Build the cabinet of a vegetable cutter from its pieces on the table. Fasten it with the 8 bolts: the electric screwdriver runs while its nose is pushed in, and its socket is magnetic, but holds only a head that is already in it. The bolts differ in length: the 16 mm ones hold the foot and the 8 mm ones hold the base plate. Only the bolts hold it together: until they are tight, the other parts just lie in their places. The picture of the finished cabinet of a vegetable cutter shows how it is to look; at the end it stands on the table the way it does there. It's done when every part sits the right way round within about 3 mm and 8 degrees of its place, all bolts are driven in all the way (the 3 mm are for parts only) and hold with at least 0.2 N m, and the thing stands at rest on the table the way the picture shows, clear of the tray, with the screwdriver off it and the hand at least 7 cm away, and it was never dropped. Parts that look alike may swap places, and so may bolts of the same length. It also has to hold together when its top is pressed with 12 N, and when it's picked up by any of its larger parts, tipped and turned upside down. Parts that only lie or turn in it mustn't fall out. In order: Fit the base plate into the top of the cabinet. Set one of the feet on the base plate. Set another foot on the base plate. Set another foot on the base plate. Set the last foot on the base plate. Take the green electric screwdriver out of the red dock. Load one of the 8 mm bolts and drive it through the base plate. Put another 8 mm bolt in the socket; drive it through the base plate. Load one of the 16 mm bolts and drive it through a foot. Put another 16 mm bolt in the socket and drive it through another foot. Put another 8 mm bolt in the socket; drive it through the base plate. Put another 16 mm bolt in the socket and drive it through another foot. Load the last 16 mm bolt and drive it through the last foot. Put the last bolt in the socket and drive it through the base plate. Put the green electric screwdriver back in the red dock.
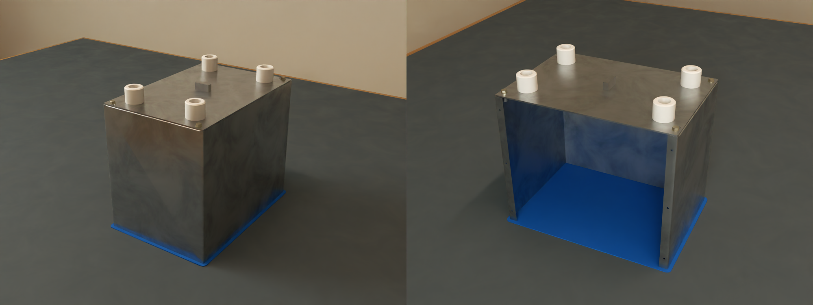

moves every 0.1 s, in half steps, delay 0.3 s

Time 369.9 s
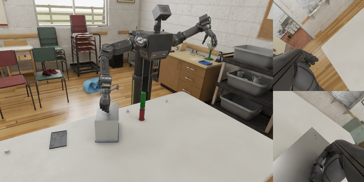C526 R466658492500600501509501400000t515531590i516546591m506536559r492534553l483532548e453584583 L651566611500600500447500585080t513510603i518411604m503410605r489410602l476412586e668540700

Rm500500497r500500498l500500498
Rr500500498
Rm500501498l500501499
Rr499501498l500501499
hold
Rl500501499
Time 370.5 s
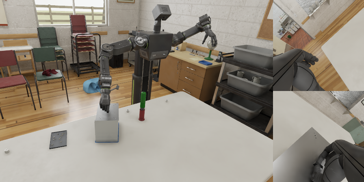C526 R466658492500600501509501400000t515531590i516546591m506537554r492533550l483533545e453584583 L651566611500600500447500585080t513510603i518411604m503410605r489410602l476412586e668540700

Rr500501499
hold
Rr500501499l500501499
Ri503485490r500501500
hold
Rr500501500
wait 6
R501504504500500500500
R501502504497500500500
R501502504492500500500
R501500504487500499500
R500500506483500500500
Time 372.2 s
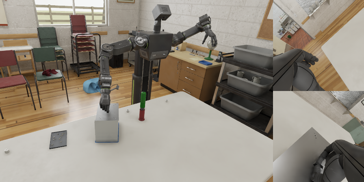C526 R466658492500600501509501400000t515531590i516546591m506537553r492536547l482535542e453584583 L651566611500600500447500585080t513510603i518411604m503410605r489410602l476412586e668540700

R499498504482500499500
R499496504482500499500
R499496504482500499500
R499494504483500497500
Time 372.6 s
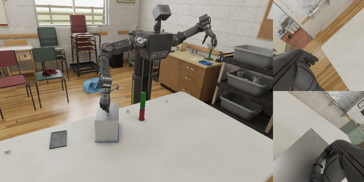C526 R466658492500600494509494401000t515531590i516546591m506537553r492536547l482535542e452583584 L651566611500600500447500585080t513510603i518411604m503410605r489410602l476412586e668540700

R500494503486500497500
R500494503i503485488
R499494504494502500500
R497496503497504500500
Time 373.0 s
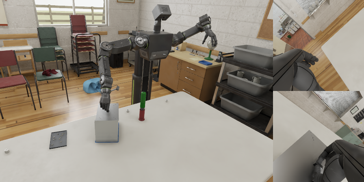C526 R466658492501599484508484402000t515531590i516546592m506537553r492536547l482535542e451581585 L652566611500600500447500585080t513510603i518411604m503410605r489410602l476412586e668540700

R496494504497504500500
R494494506499504499500
R494494506499504499500
R499496504500500500500t502514491
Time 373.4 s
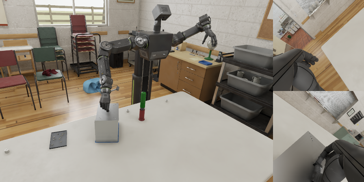C526 R466658492501598481507481402000t515531590i516546592m506537553r492536547l482535542e450580586 L651566611500600500447500585080t513510603i518411604m503410605r489410602l476412586e668540700

hold
Ri503484487
hold
hold
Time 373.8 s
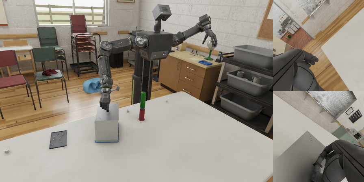C526 R466658492501598481505481402000t515532590i516546592m506537553r492536547l482535542e450580586 L652566611500600500447499585080t513510603i518411604m503410605r489410602l476412586e668540700

Rt502514492
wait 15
Ri504484486
hold
hold
R499496504
R499496504503500500500
R500496503
R500496503506500500500
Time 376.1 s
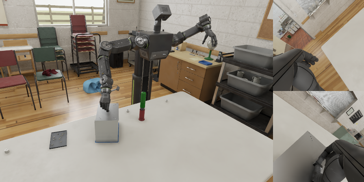C526 R466658492501598481506481402000t515532590i516546592m506537553r492536547l482535542e450580586 L651566611500600500447500585080t513510603i518411604m503410605r489410602l476412586e668540700

R500496503501500501500t502514493
R499494501494500500500
R499492504490500499500
R499492504487500499500
